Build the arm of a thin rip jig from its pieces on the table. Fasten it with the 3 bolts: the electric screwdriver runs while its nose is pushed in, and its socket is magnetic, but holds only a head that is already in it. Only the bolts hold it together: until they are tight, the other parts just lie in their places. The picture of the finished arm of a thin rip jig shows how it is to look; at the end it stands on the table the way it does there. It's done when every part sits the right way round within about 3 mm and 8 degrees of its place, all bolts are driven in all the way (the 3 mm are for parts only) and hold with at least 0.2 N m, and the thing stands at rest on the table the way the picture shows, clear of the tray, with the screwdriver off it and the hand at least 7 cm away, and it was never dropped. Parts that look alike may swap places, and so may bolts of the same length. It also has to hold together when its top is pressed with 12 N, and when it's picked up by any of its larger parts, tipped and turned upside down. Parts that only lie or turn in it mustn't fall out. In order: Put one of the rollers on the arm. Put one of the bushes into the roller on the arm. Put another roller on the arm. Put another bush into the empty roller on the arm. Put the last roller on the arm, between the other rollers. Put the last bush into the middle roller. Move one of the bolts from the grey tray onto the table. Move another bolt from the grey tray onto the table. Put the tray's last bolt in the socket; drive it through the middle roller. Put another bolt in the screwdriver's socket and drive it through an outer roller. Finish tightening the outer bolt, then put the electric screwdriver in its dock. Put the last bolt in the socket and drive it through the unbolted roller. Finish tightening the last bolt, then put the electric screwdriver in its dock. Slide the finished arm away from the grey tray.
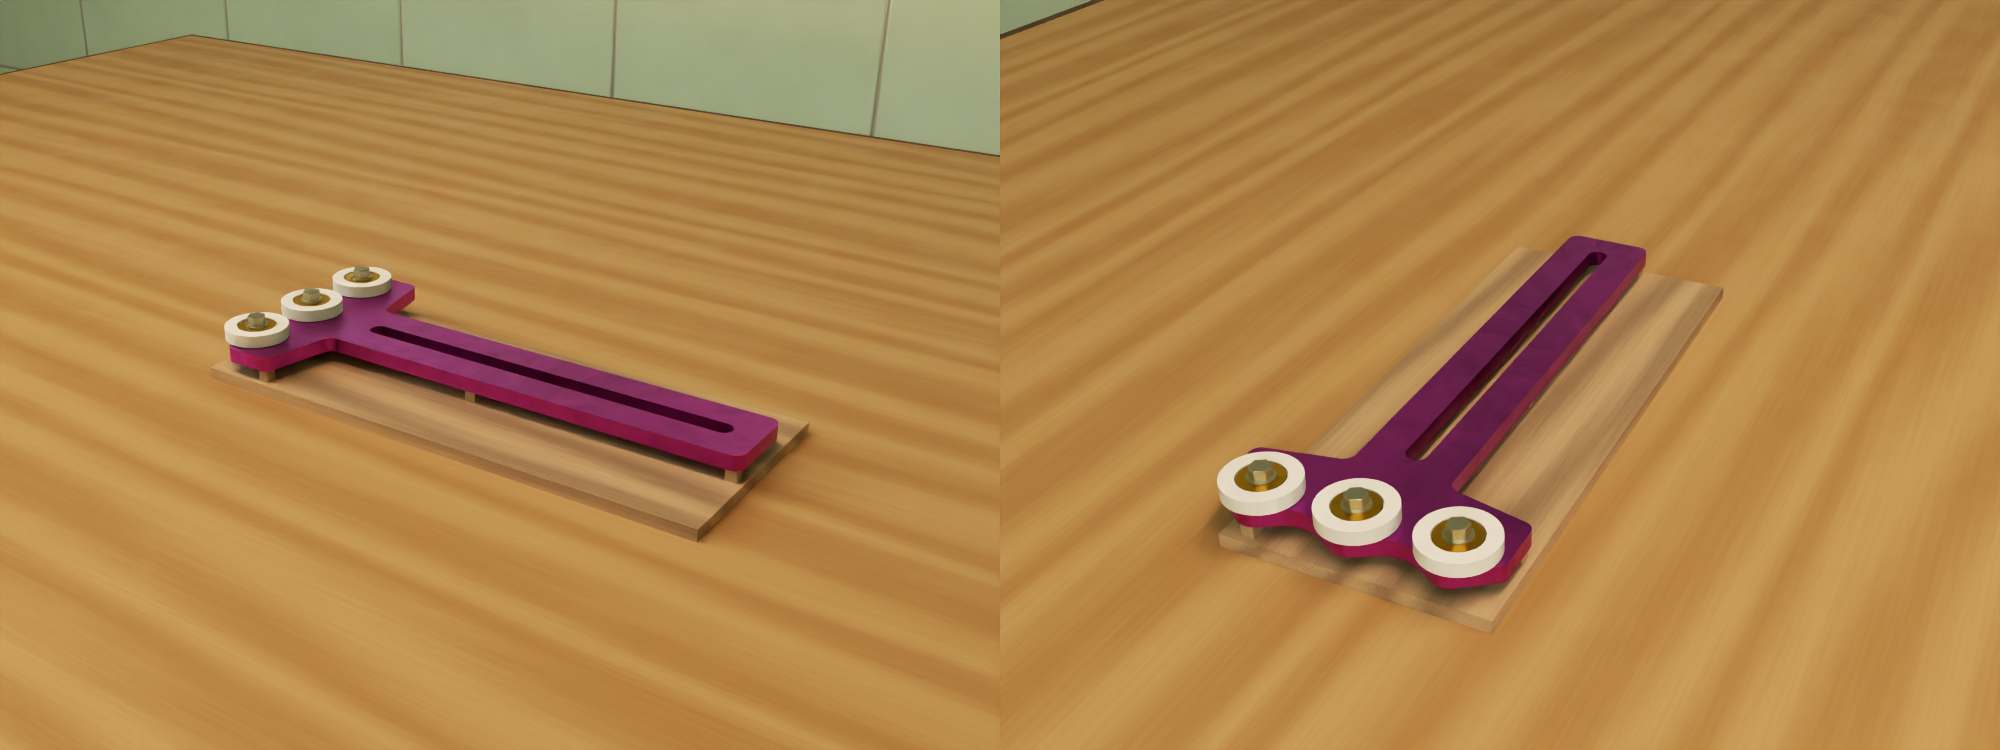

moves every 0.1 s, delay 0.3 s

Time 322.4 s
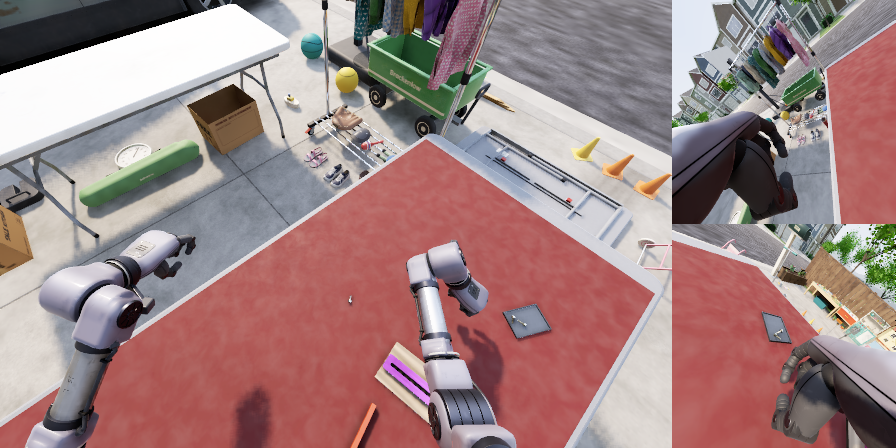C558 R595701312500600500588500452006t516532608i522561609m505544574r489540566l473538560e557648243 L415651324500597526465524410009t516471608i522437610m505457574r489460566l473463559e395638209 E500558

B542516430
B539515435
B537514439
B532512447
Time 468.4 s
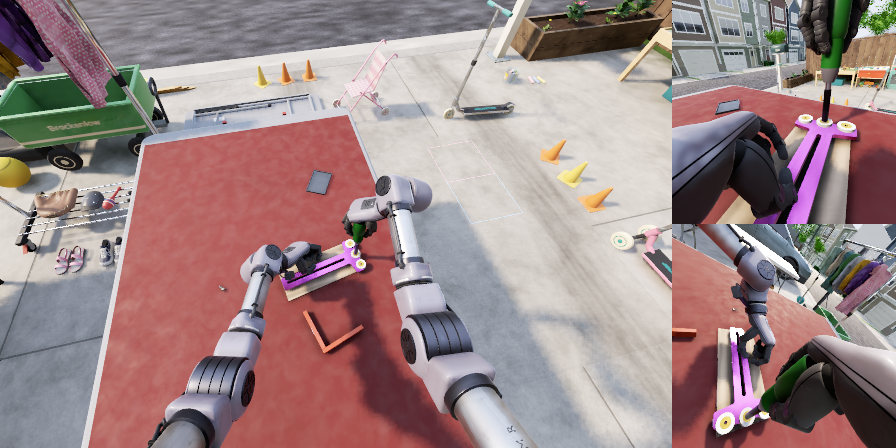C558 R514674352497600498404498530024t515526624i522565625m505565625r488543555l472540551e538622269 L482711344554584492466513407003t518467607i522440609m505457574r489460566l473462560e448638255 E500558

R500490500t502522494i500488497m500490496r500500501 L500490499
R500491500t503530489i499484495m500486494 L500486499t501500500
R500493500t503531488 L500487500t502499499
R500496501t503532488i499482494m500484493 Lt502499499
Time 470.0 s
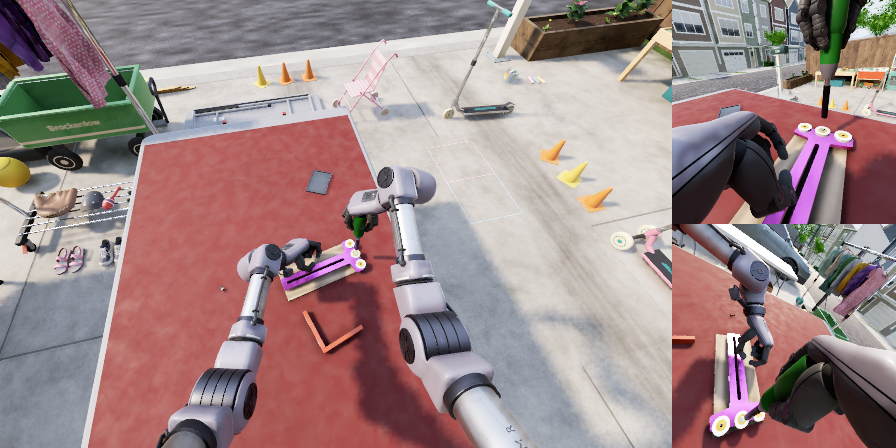C558 R514666352498600499404498530023t515526624i522565626m505564625r488543555l472540551e537622269 L482705344554584492466513407004t516468609i522440609m505457574r489460566l473462560e449641250 E500558

Rt503526492m500487495
hold
hold
hold
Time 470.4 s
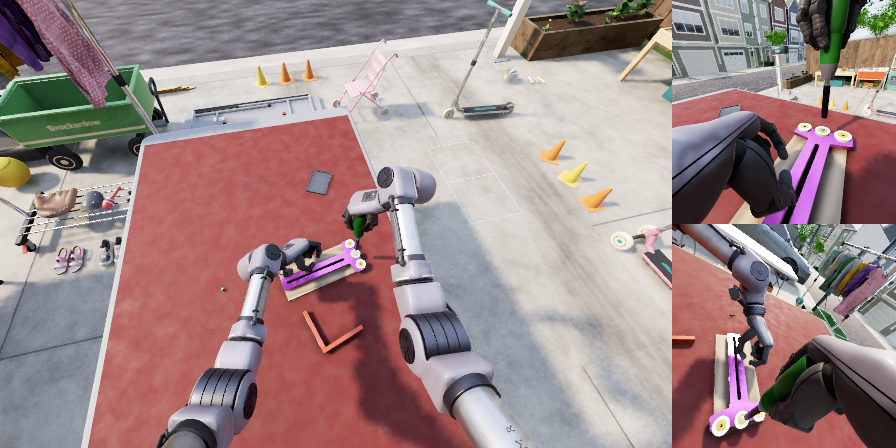C558 R514666352498600499404498530024t515526624i522565626m505564625r488543555l472540551e537622269 L482705344554584492466513407004t516468609i522440609m505457574r489460566l473462560e449641250 E500558

Ri499486496
Rt502525492m500488495
hold
hold
Rt502524493
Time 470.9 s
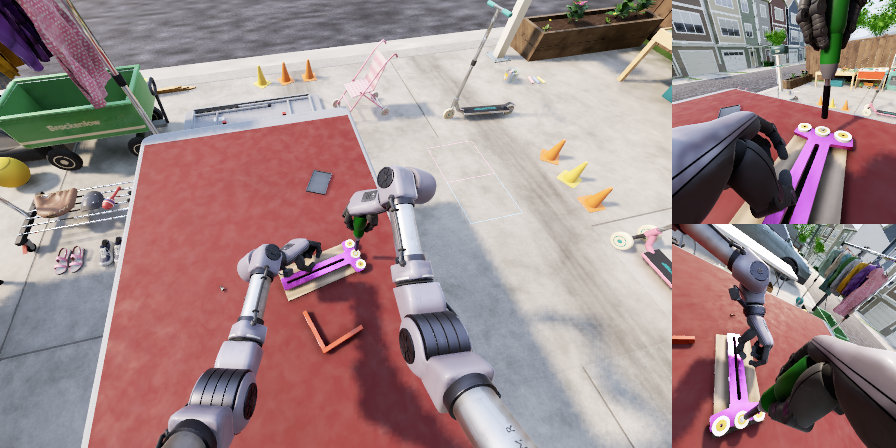C558 R514666352498600499404498530024t515526625i522565626m505564625r488543555l472540551e537622269 L482705344554584492466513407004t516468609i522440609m505457574r489460566l473462560e449641250 E500558

hold
Ri499487496
Rt503524493m500489495
Rt503523493
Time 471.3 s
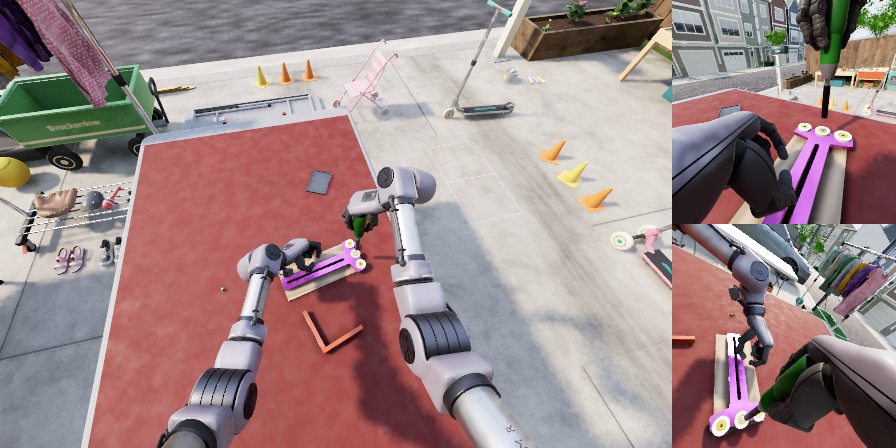C558 R514666352498600499404498530024t515525625i522564626m505564625r488543555l472540551e537622269 L482705344554584492466513407004t516468609i522440609m505457574r489460566l473462560e449641250 E500558

hold
hold
Rt502525492
Ri499486495m500488495
Rt502526492
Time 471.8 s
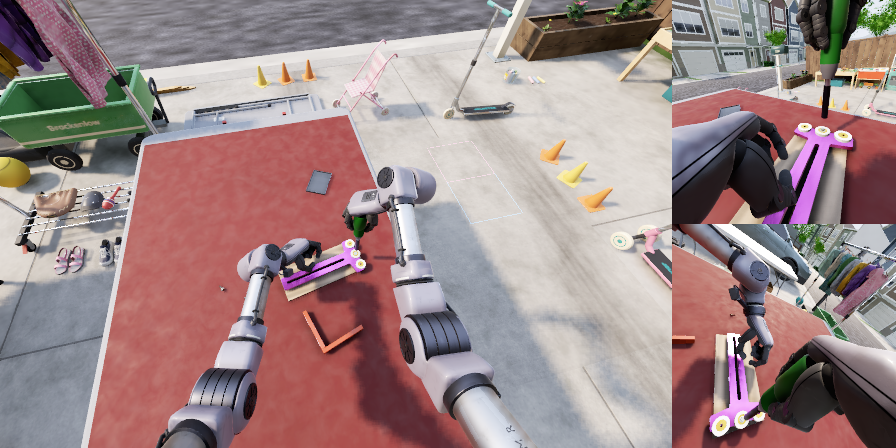C558 R514666352498600499404498530024t515525625i522564626m505564625r488543555l472540551e537622269 L482705344554584492466513407004t516468609i522440609m505457574r489460566l473462560e449641250 E500558

hold
hold
Rt503527491
hold
hold
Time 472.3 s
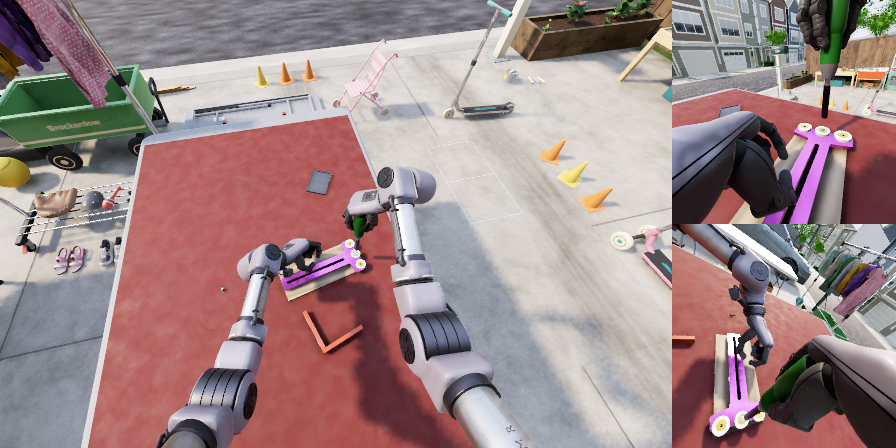C558 R514666352498600499404498530024t515526625i522564626m505564625r488543555l472540551e537622269 L482705344554584492466513407004t516468609i522440609m505457574r489460566l473462560e449641250 E500558

Rm500487494
hold
hold
Ri499485495
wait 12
L500498500
L498496499500500501500
L494495497500500502500
L489495495500500503500
L483495493501499505500
L477494489501499507500
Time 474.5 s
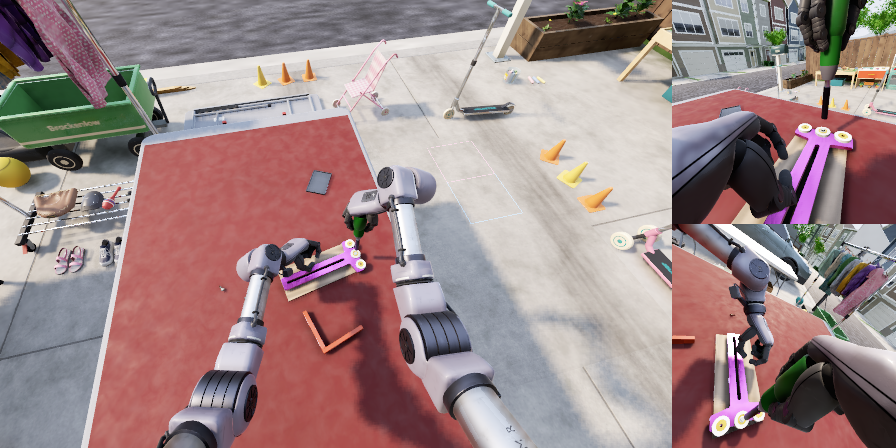C558 R514666352497600499404498530024t515526625i522564626m505564625r488543555l472540551e537622269 L482704344553584492466513407004t516468609i522440609m505457574r489460566l473462560e449641249 E500558

L471494486501499508500
L466494484501499510500
L462495483501499511500
L458497481501499512500
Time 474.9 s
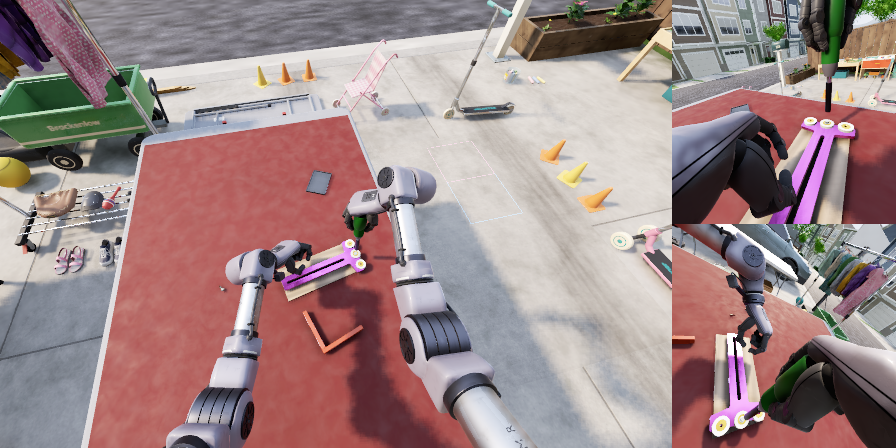C558 R514666352497600499404498530024t515526625i522564626m505564625r488543555l472540551e537622269 L473702340546589494466511406004t516468609i522440609m505457574r489460566l473462560e448645243 E500558

L458498480501499513500
L458498480501499513500
L459497481501499513500
L460497482501500512500
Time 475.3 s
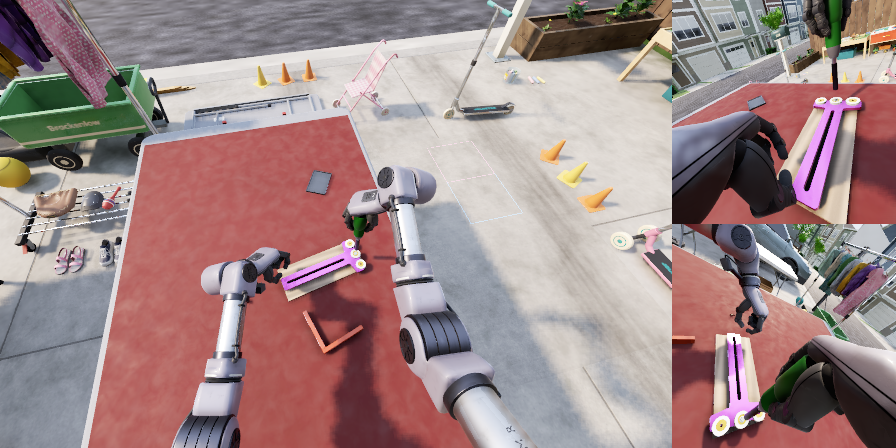C558 R514666352497600499404498530024t515526625i522564626m505564625r488543555l472540551e537622269 L455700332530595497467507406004t516468609i522440609m505457574r489460566l473462560e442650233 E500558

L465498484501500511500
L472499487501499509500
L478499489500499507500
L482500491500500505500
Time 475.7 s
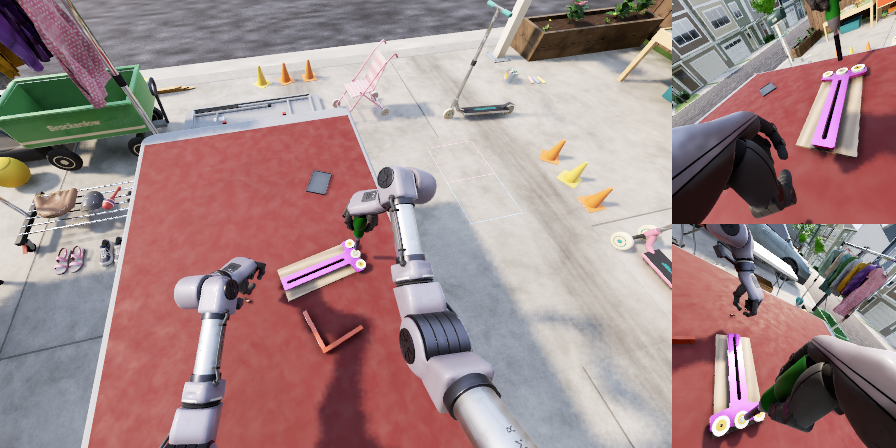C558 R514666352497600499404498530024t515526625i522564626m505564625r488543555l472540551e537622269 L436699324511599499467503406004t516468609i522440609m505457574r489460566l473462560e434652223 E500558

L488500495500500504500
L493500497
hold
hold
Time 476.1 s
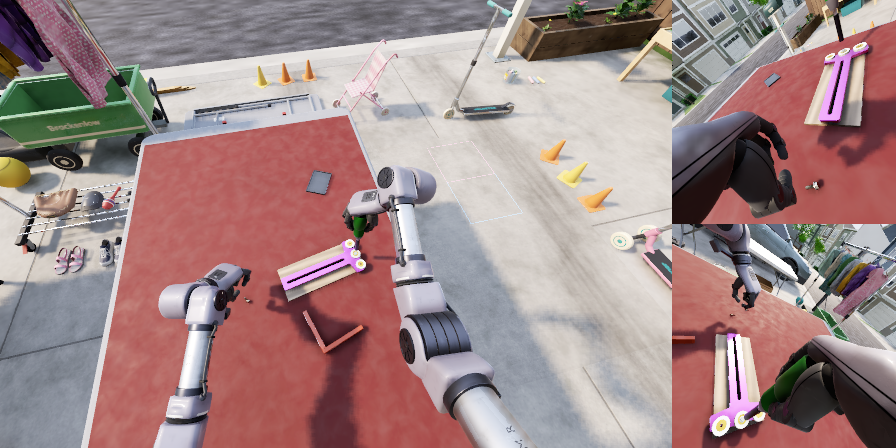C558 R514666352497600499404498530024t515526625i522564626m505564625r488543555l472540551e537622269 L427699319502600500467501406004t516468609i522440609m505457574r489460566l473462560e429653218 E500558

L500499500
hold
hold
hold
hold
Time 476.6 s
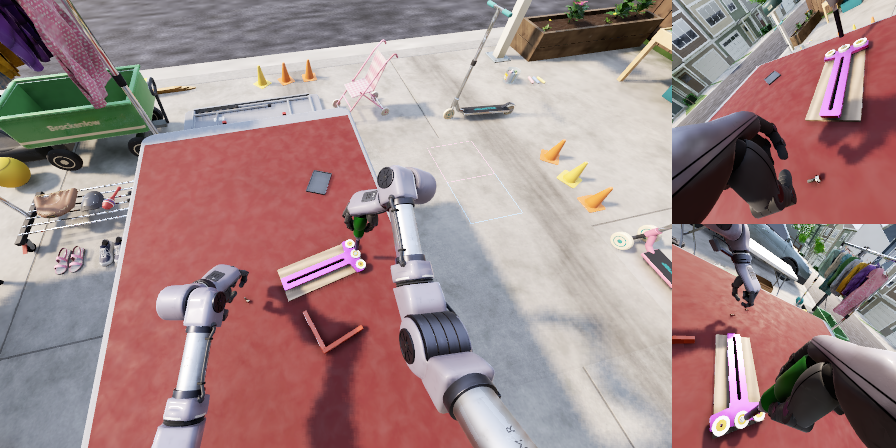C558 R514666352498600499404498530024t515526625i522564626m505564625r488543555l472540551e537622269 L425699318500600500467500405004t516468609i522440609m505457574r489460566l473462560e428653217 E500558

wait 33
L500501501
L500505500
L501511499
L502519497500499500500
L502524497
L502525497501499501500
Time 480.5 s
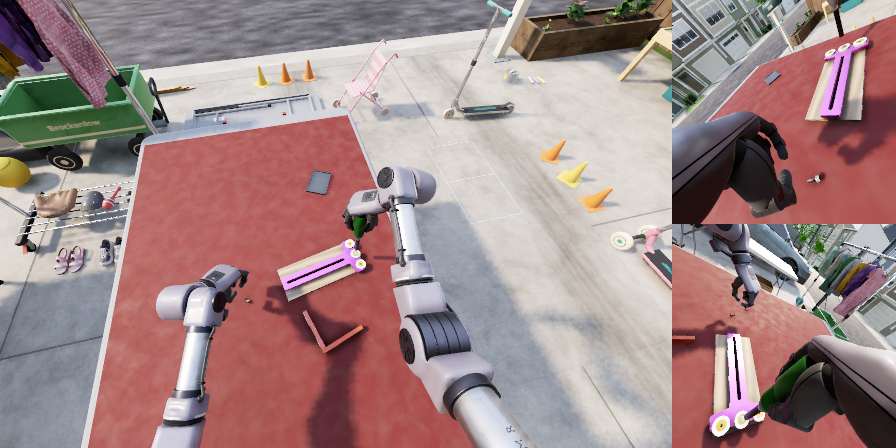C558 R514666352498600499404498530024t515526625i522564626m505564625r488543555l472540551e537622269 L425700319500600500467500405004t516468609i522440609m505457574r489460566l473462560e428653217 E500558

L502523499501499501500
L502518499
L500512500
L500509500
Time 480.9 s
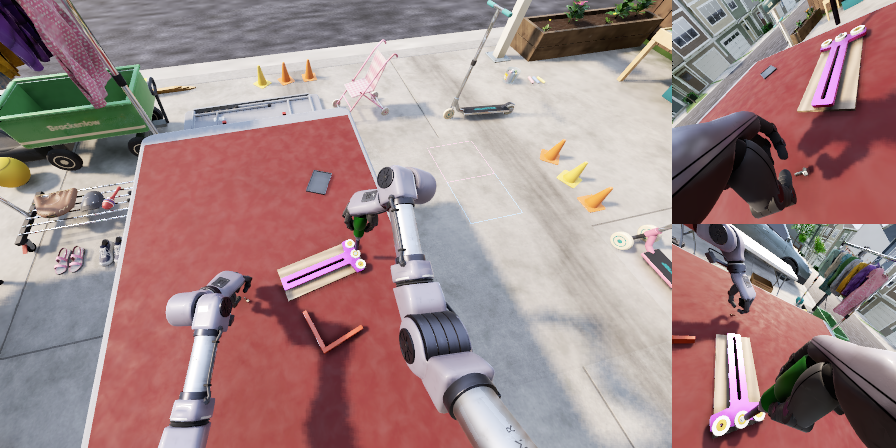C558 R514666352498600499404498530024t515526625i522564626m505564625r488543555l472540551e537622269 L426709317500600500469500405004t516468609i522440609m505457574r489460566l473462560e430653216 E500558

L500507501
L500505501
L500503500
Lt500501500
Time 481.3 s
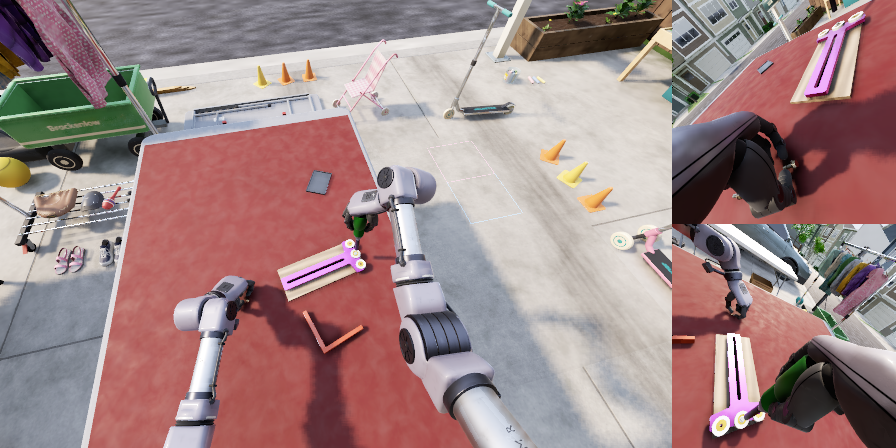C558 R514666352497600499404498530024t515526625i522564626m505564625r488543555l472540551e537622269 L426716317500600500469500405004t516468609i522440609m505457574r489460566l473462560e431653216 E500558

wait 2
L500501500
Li500499501
Lt499501501
hold
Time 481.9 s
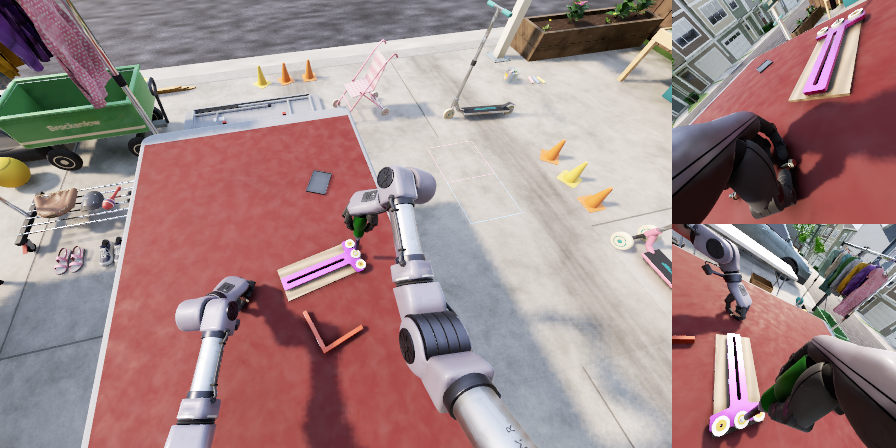C558 R514666352497600499404498530024t515526625i522564626m505564625r488543555l472540551e537622269 L427717317500600501469501405005t515468608i522439609m505457574r489460566l473462560e431653217 E500558

hold
Lt499502501
Li500498501
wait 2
Ri499486495
hold
Lt500502502
Ri499485495 L500502499i500498501
Rt503528490i499485495 Lt500499501i500501501
Ri499485495 L500503499t500496500i500505500
Ri499485495
Ri499485495 Lt500496500i500505500
Ri499485495 Li500505500
Ri499485495 Lt500498501
Ri499485495 Lt500498501i500504501
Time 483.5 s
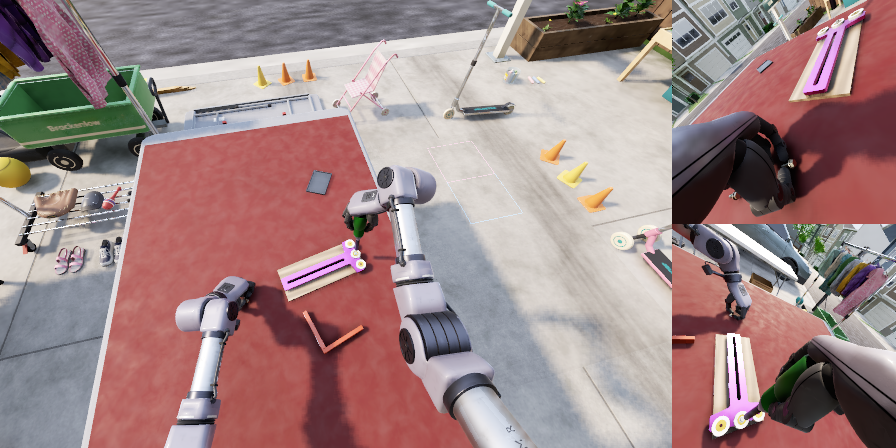C558 R514666352497600499404498530023t515526625i522564626m505564625r488543555l472540551e537622269 L427717317500600501469501405000t515465608i522443609m505457574r489460566l473462560e431653217 E500558

Rt503527491i499485495 Lt500497501i500501501
Ri499485495 Lt500501500i500500499
Ri499485495 Lt500499499i500502498m500500499r500500499l500500499
Rt502527491 Lt501498499i500503498m500500497r500500497l500500497
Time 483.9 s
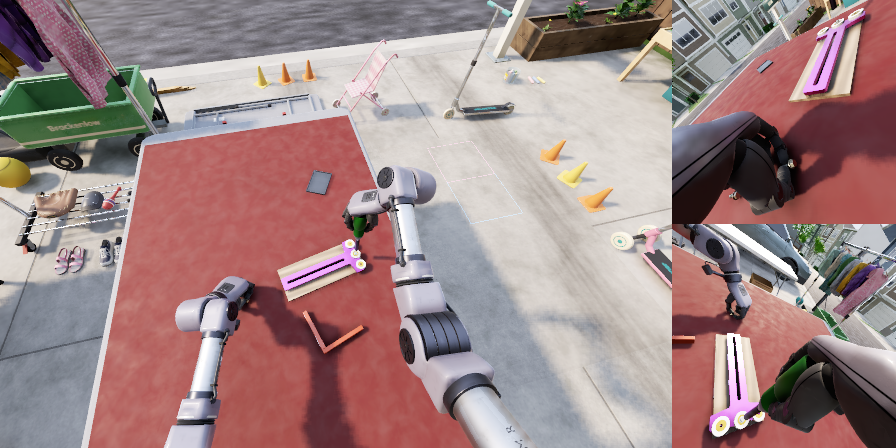C558 R514666352497600499404498530023t515526625i522564626m505564625r488543555l472540551e537622269 L427717317500600501469501405000t516463608i521448610m505457574r489460566l473462560e431653217 E500558

Ri499486495
Li500503499m500500497r500500497l500500497
Lm500500497r500500497l500500498
Rt503526491 Lm500500497l500500498
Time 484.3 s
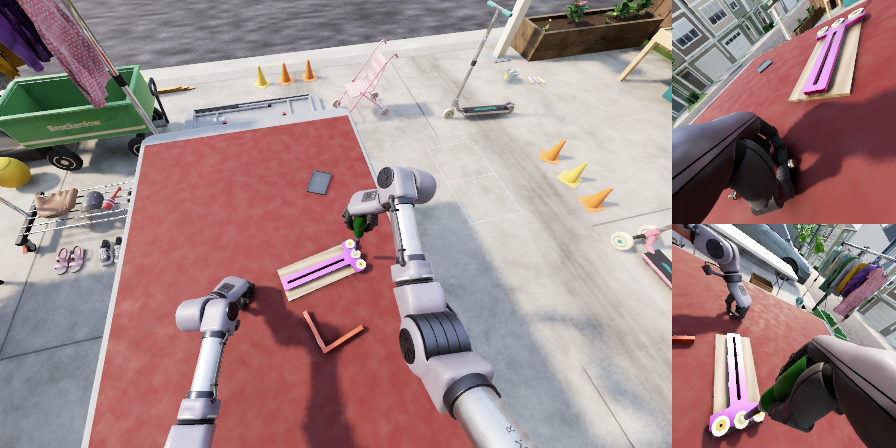C558 R514666352497600499404498530024t515526625i522564626m505564625r488543555l472540551e537622269 L426717317500600501469501405000t516462607i521448608m505457572r489460564l473462558e431653217 E500558

Rt503527491 Lm500500497r500499497l500499498
hold
Ri499485495 Lm500499498
Ri499485495 Ll500499499
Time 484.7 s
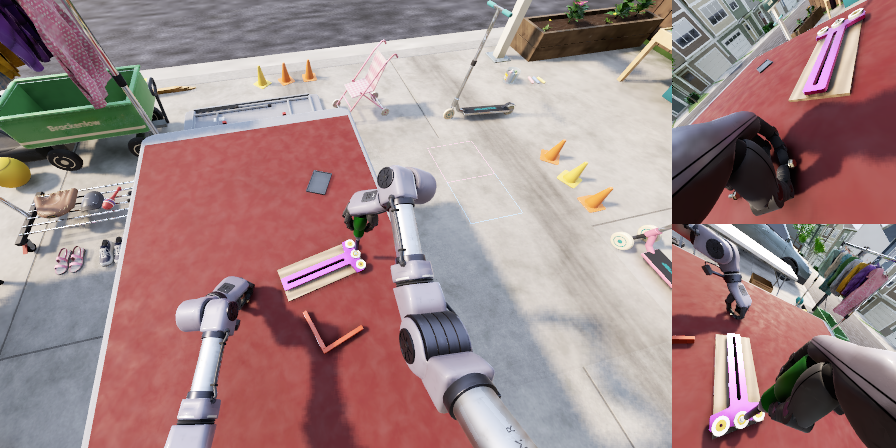C558 R514666352497600499404498530024t515526625i522565625m505564625r488543555l472540551e537622269 L426717317500600501469501405000t516462607i521448608m505457568r489460560l473462555e431653217 E500558

Ri499485495 Lm500499500r500500501
Ri499485495 Lm500500501l500500501
Ri499485495 Lm500500502
Lr500500501
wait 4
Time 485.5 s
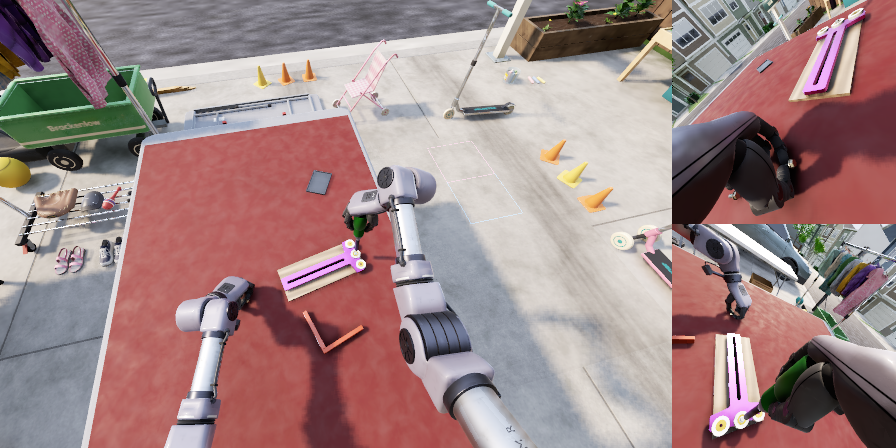C558 R514666352497600499404498530024t515526625i522565625m505564625r488543555l472540551e537622269 L426717317500600501469501405000t516462607i521448608m505456568r488459560l473461555e431653217 E500558

Ri499486495
Lt500497499
hold
Ri499485495
Ri499485495
Ri499485495
Ri499485495
Ri499485495
Ri499485495
Ri499485495
Ri499485495
Ri499485495
Ri499485495
Ri499485495
Ri499485495
Ri499485495
Ri499485495
Ri499485495
Ri499485495
Ri499485495
Ri499485495
Ri499485495
Ri499485495
Ri499485495
Ri499485495
Ri499485495
Ri499485495
Ri499485495
Ri499485495
Ri499485495 Li500503499
Ri499485495
Ri499485495
Ri499485495
Ri499485495
Ri499485495
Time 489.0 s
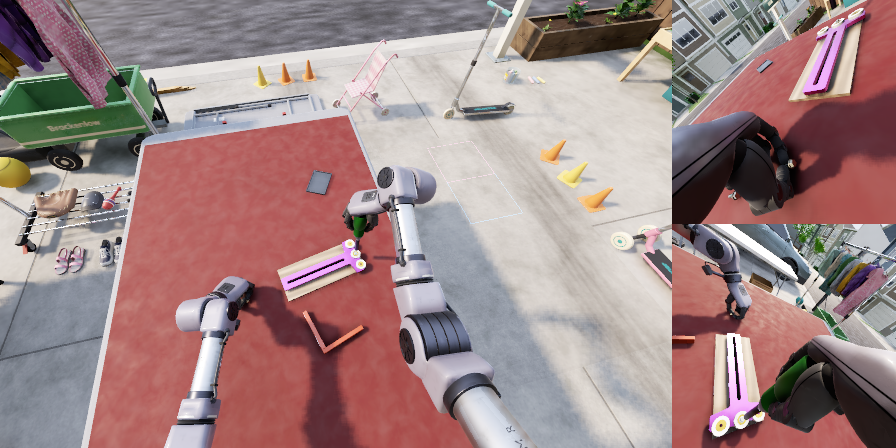C558 R514666352497600499404498530024t515526625i522565625m505564625r488543555l472540551e537622269 L427717317500600501469501405000t515462607i521448608m505456568r488459560l473461555e431653217 E500558

R500498499501500500500i499485495 L500501499
R501497499502499501500i499485495 L500499499
R501497498503497501500i499486495 L501496499
R502496496504496502500 L501492500500500499500i500504498
R502495495506494503500 L503488503
R502494495508493504500i499485495 L506485505499500498500t502496499i500504498
R503492494510491505500t502528490i499485495 L511483509498499497500i500505497
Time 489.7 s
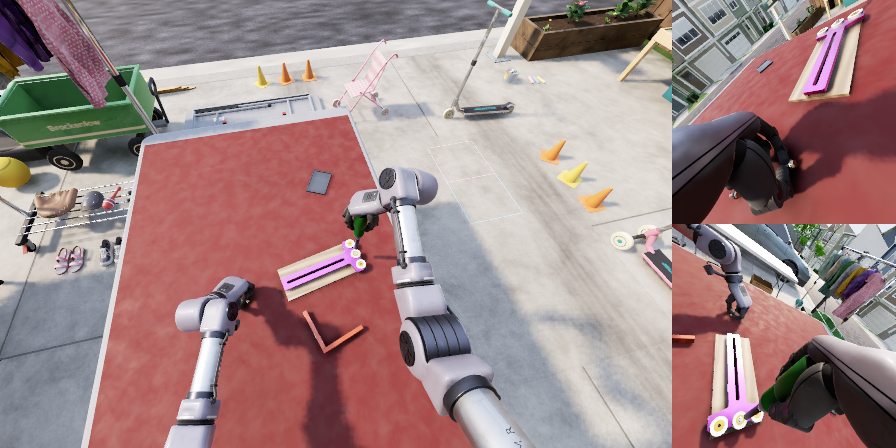C558 R515666352497600502404496528024t515526625i522565625m505564625r488543555l472540551e537623268 L427716317500600501469500405000t515462607i521448609m505456568r488459560l473461555e431653216 E500558

R504491493511490505500i499485495m500486494 L515481512498499496500t502495498i500506496m500500499r500500499l500500499
R504491492511489505500i499485495 L520481514497500494500t501494498i499507496m500500498r500500498
R504491492512489506500i499485495 L525480518497500493500t501493497l500499498
R504491493512489506500 L528481521496500492500i499508495m500500498r500499498
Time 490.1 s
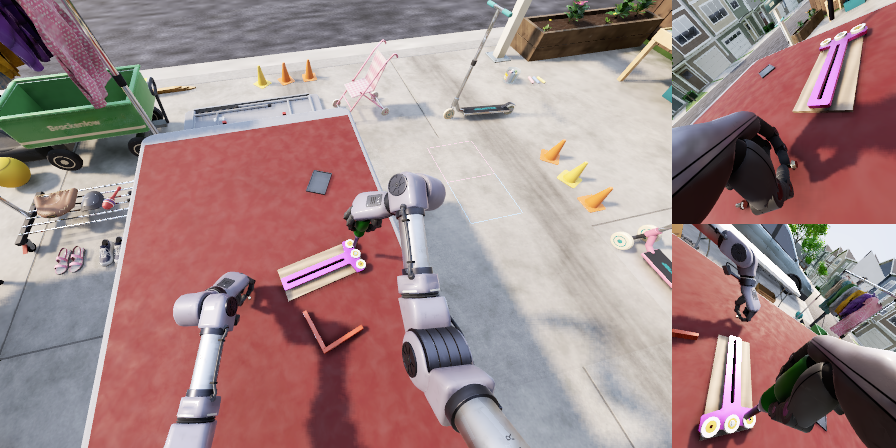C558 R515663350490599513402488516024t515526625i522565625m505564625r488543555l472540551e539628264 L429710319503600499470500405000t515462608i521449609m505456568r488459560l473461555e432653218 E500558

R504491492512488506500 L532482523496500491500t502492496m500500498l500499498
R504491492512489506500 L532482524496500491500i499509494m500500498r500499498
R504491492512489507500 L533482524496499491500m500499498
R504492492512489506500t503528491 L533481524496499491500
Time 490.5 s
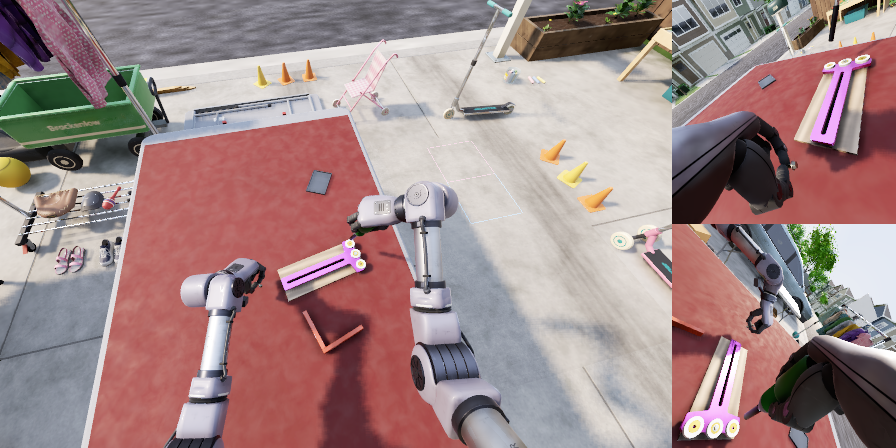C558 R516659347479593528402479496023t515526624i522565625m505564625r488543555l472540551e544633259 L440702326513599494470498405000t515461608i521449609m505456566r488458558l472460553e437652227 E500558

R504491493512489506500 L534482524495500491500l500500499
R503492493512489506500i499486496 L534482524496500491500
R504491493512488506500i499486496m500487494 L534482524496500490500
R504491493512488506500t502527491i499486496 L534483524496499490500
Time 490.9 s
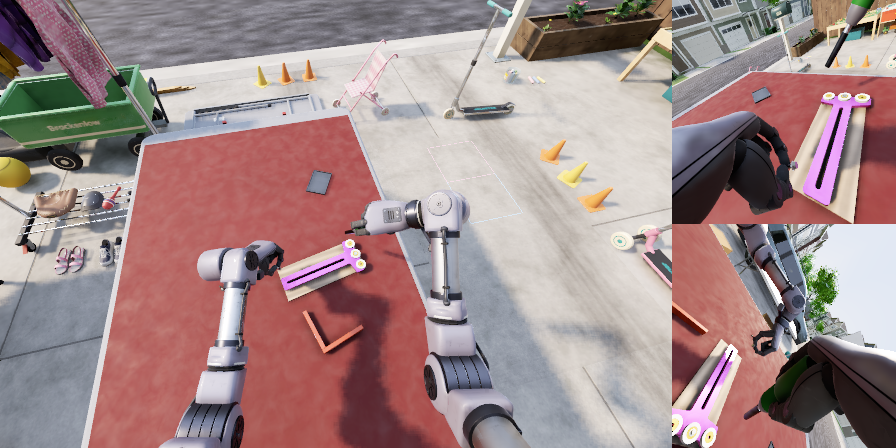C558 R517655343465584541407473475023t515526625i522564625m505564625r488543555l472540551e550637255 L456694336527596488470496405000t515461608i521449609m505455563r488457556l472460552e444647239 E500558

R504492494512489506500i500486495 L533483524496499491500
R503493494510490506500t502526492i500486496 L533483523496500491500
R503493495508492505500t502525492i500487496m499488495 L531484522496500491500
R503494496507493504500i500487496 L529485521497499492500
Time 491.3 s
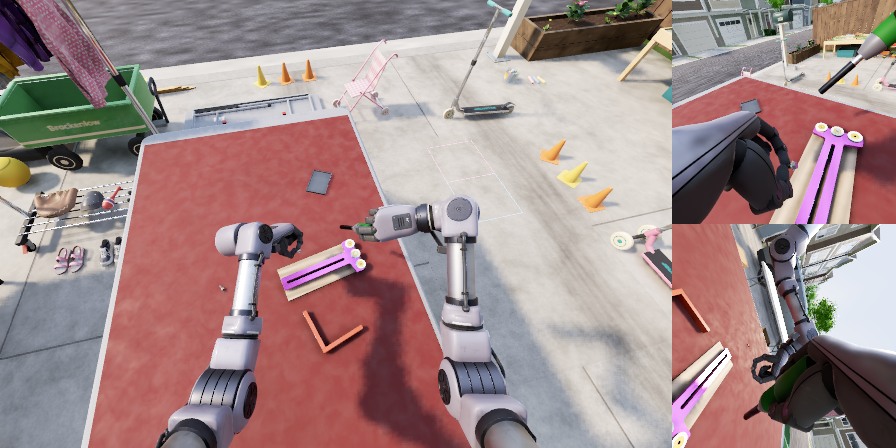C558 R518651341450572548415472454024t515526625i522565626m505564625r488543555l472540551e556638254 L471686346540590481470494405000t515461608i521449609m505455563r488457556l472460551e450640252 E500558

R503496497506494503500i500487496 L525486519497499493500
R501498498504496502500i500487496 L520489514497500494500
R500498499503498501500i500487496 L515491511498500496500
Ri500486496 L511494508499499497500
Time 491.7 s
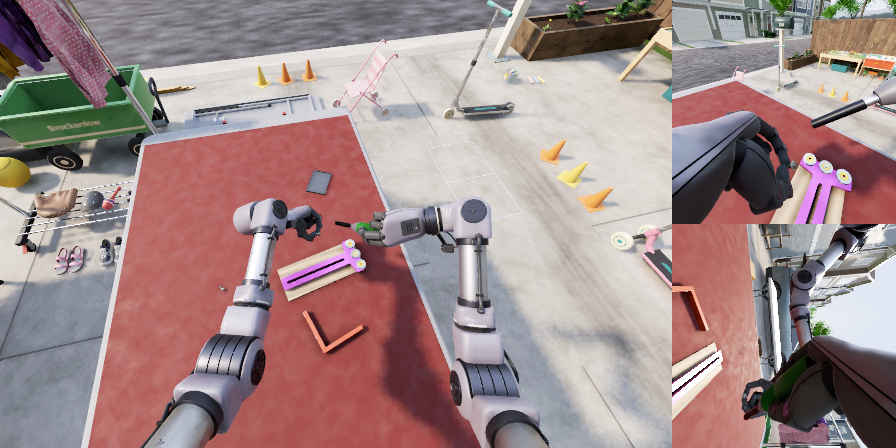C558 R519648338439561551424474440024t515526625i522565626m505564625r488543555l472540551e561638253 L486679355552582476469492405000t515461608i521449609m505455563r488457556l472460551e454629264 E500558

Ri500486496 L508496506
R501499500500499500500i500486496 L504498503500500499500
Ri500487496
R500499500500500500500i500487496 Lt503492497
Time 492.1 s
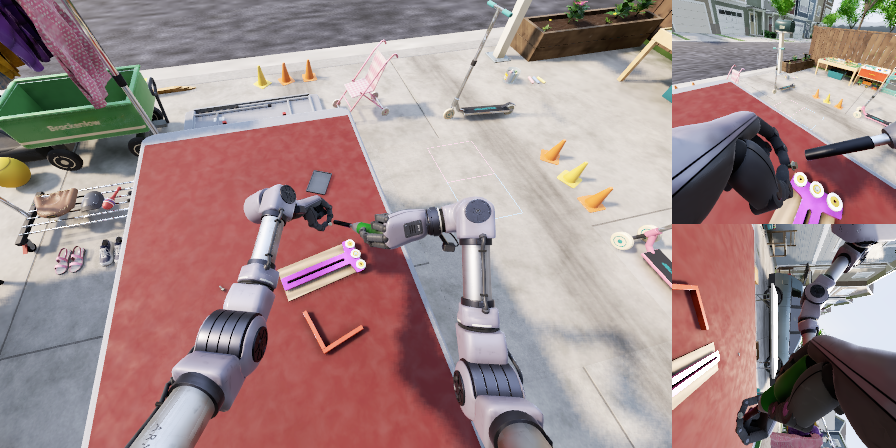C558 R519647338436557551427475436024t516526625i522565626m505564625r488543555l472540551e562638253 L493674360557577473469490405000t515461608i521449609m505455563r488457556l472460551e456621271 E500558

Ri500487496
Ri500487496
Rt501524493i500487496
Ri500487496
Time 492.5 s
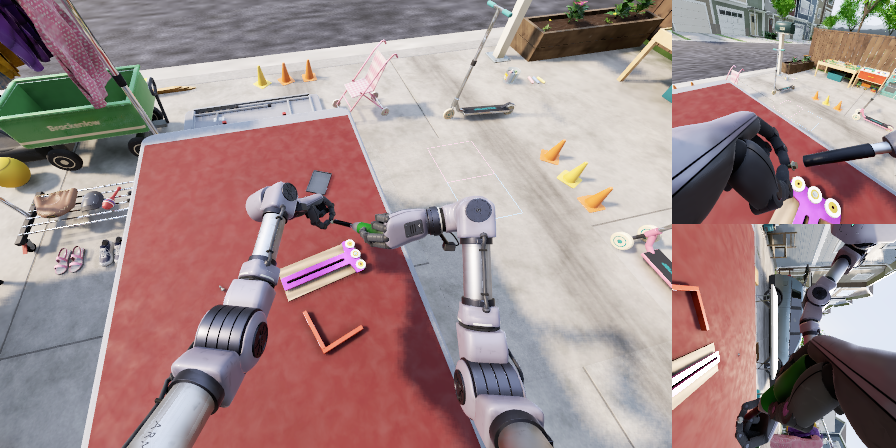C558 R519647338435557551428475435024t516526625i522565626m505564625r488543555l472540551e563638253 L494674361558577473469491405000t515461608i521449609m505455563r488457556l472460551e456619272 E500558

Ri500487496
Ri500487496m499489495
Ri500487496
Ri500487496
Rt502525492i500487496 Li499509493
Ri500487496
Ri500487496m499488495
Rt502526492
Rt502526491i500486495
Ri500486495
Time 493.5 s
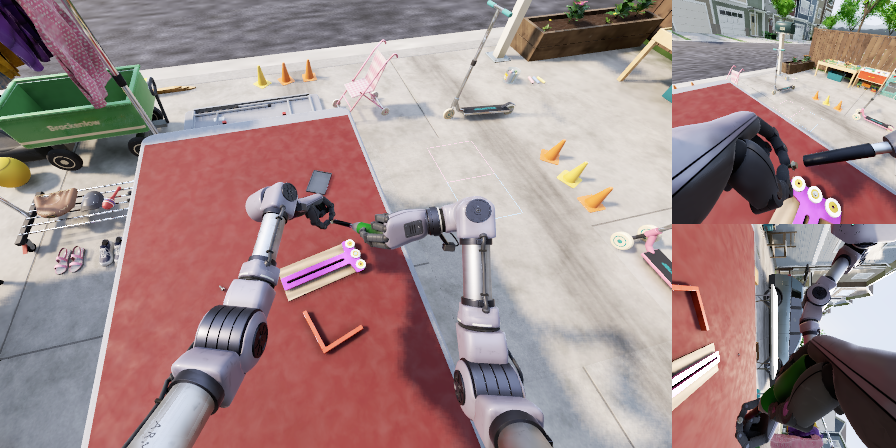C558 R519647337435557551428475436024t515526625i522564626m505564625r488543555l472540551e562638253 L494674361558577473469491405000t515461608i521449610m505455563r488457556l472460551e456619272 E500558

Ri500486495
Rt502528490i500485495m500487494
Rt502529490i499485495
Ri499485495m500486494
Ri499485495
Ri499485495
Ri499485495
Rt502528490i499485495m500487494
R501501500501499500500i500485495
R502502500503498500500i500485495
R503504501505497500500i500485495
R503507501507495499500i500485495
R504509502509494499500i500485495
R505509502510493499500i500485495
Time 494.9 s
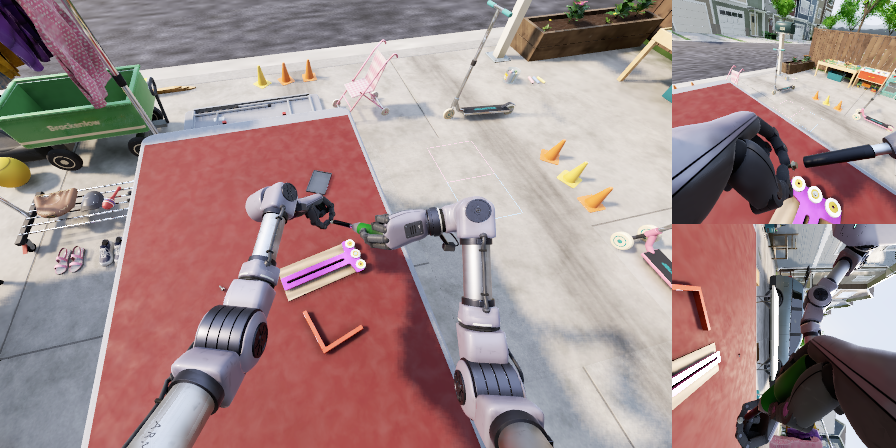C558 R520648337435556551429477434023t515526624i522565626m505564625r488543555l472540551e563638253 L494674361558577473469491405000t515461608i521449610m505455563r488457556l472460551e456619272 E500558

R505510502510492499500i499485495 L500499500
R505509502509493499500i499485495
R504508502508494499500i499485495
R503506501506496499500i500485495
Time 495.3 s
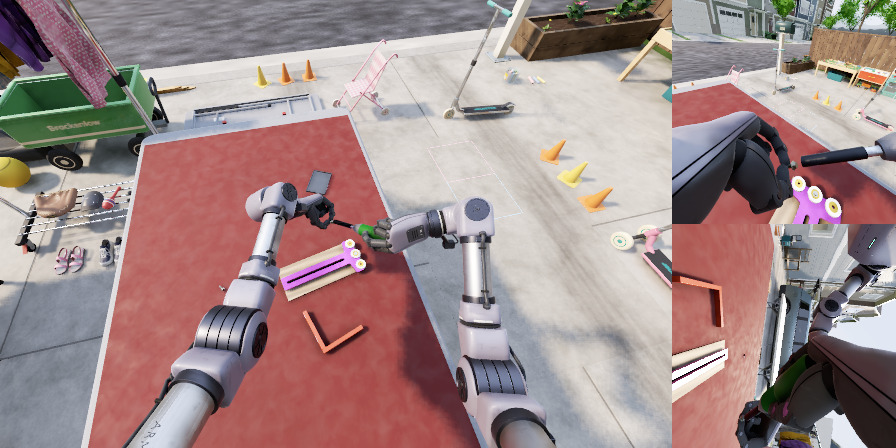C558 R521651338431550552435486426023t515526624i522565626m505564625r488543555l472540551e564637254 L494674361558577473469491405000t515461608i521449610m505455563r488457556l472460551e456619272 E500558

R502504501504497500500i500485495
R501502501502498500500i500485495
Ri500485495
Ri500485495
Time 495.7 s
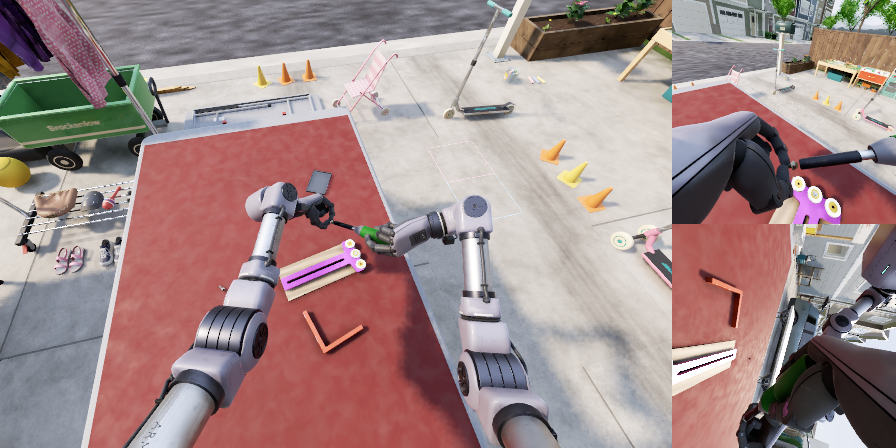C558 R523655339427545551442497419023t515526624i522565626m505564625r488543555l472540551e564636256 L494674361558577473469491405000t515461608i521449610m505455563r488457556l472460551e456620272 E500558

Ri500485495
Ri500485495
Ri500485495
Ri500485495
Ri500485495
Ri500485495 Li499510493
Ri500485495
R500500500i500485495
R500501501i500485495 Lt504493497
R499501501i500485495
Ri500485495
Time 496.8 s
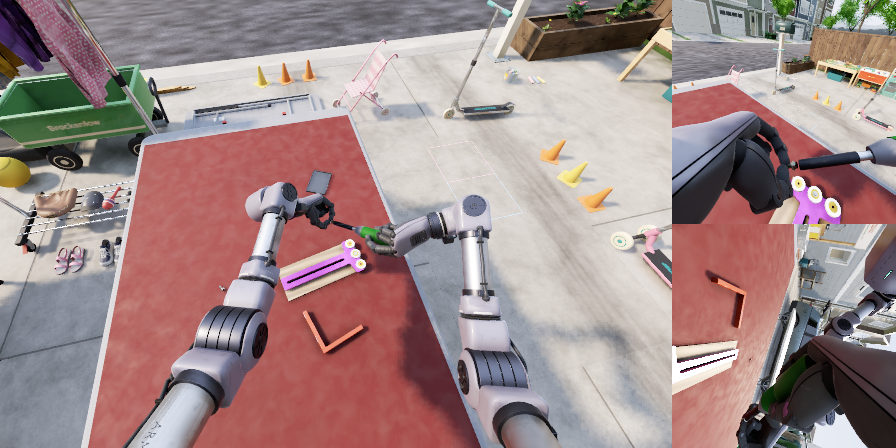C558 R523656339426544551443498418023t515526624i522565626m505564625r488543555l472540551e564635257 L494674361558577473469491405000t515461608i521449610m505455563r488457556l472460551e456620272 E500558

R499500501i500485495
Ri500485495
R499500502i500485495
Ri500485495
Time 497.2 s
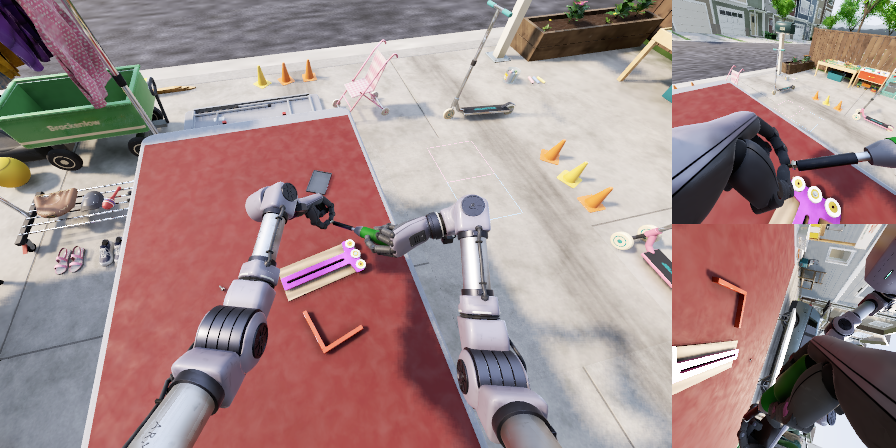C558 R523656339426544551443498418023t515526624i522565626m505564625r488543555l472540551e564635257 L494674361558577473469491405000t516461608i521449610m505455563r488457556l472460551e456620272 E500558

R500499500i500485495 L500499500
Rt501528490i499485495
Ri499485495
Ri500485495
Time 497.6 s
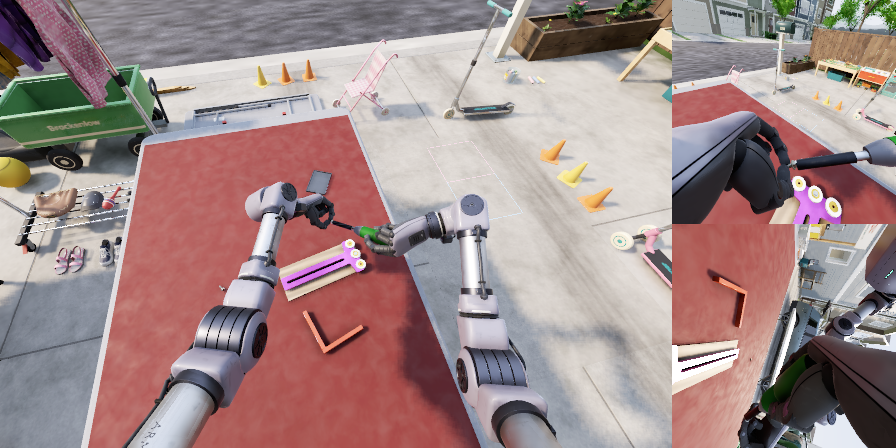C558 R522656340426544551443498418023t515526624i522565626m505564625r488543555l472540551e563635257 L494674361558577473469491405000t516461608i521449610m505455563r488457556l472460551e456620272 E500558

Ri500485495 Li499510492
Ri500485495
Ri499485495
Rt503528490i499485495
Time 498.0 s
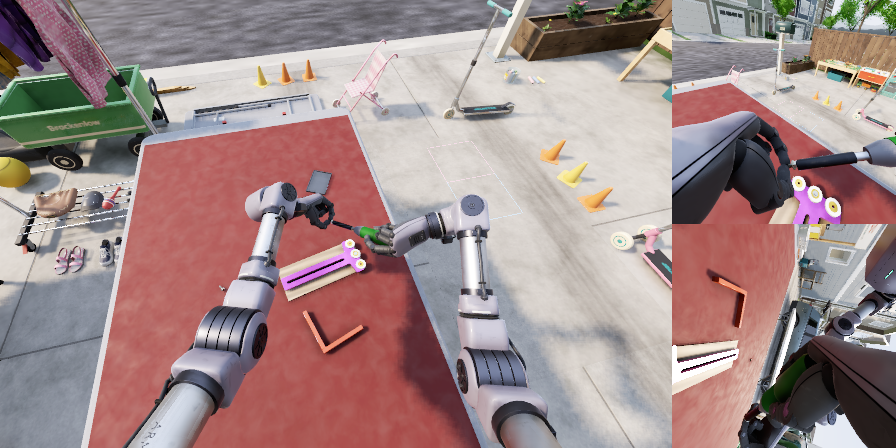C558 R523656339426544550443498418023t515526624i522565626m505564625r488543555l472540551e563635257 L494674361558577473469491405000t516461608i521449610m505455563r488457556l472460551e456620272 E500558

Ri499485495 Lt502493497
Ri499485495
Ri499485495
Ri499485495
Ri499485495
